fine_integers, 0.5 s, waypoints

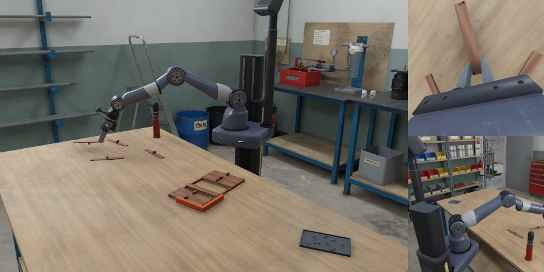R 552 -568 52, 25 -38 -89, -86 -51 -2, 24. Base. Camera 1920 819 660, -84 -46 -30, -48 88 0
55217,-56787,5208,24829,-14318,6120,2448,0,0,0

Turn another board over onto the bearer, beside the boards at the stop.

54679,-47158,8528,30070,-12489,7260,1897,-12,-22,0
